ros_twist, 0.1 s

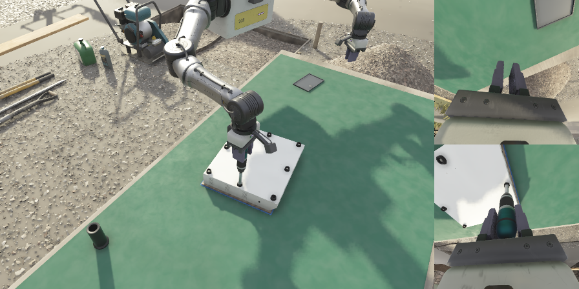R 611 -541 219, 1 1 -100, 22 -97 0, 31. L 460 299 179, 0 0 -100, -87 49 0, 14. Base. Camera 1048 -1000 878, -55 45 -70, 64 77 -1

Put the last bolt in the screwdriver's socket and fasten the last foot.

right_twist: {linear: {x: -0.001, y: 0.002, z: 0.057}, angular: {x: 0.00, y: 0.00, z: 0.00}}
right_gripper: {position: 0.000}
left_twist: {linear: {x: 0.000, y: 0.000, z: 0.000}, angular: {x: 0.00, y: 0.00, z: 0.00}}
left_gripper: {position: 0.014}
cmd_vel: {linear: {x: 0.000, y: 0.000}, angular: {z: 0.00}}
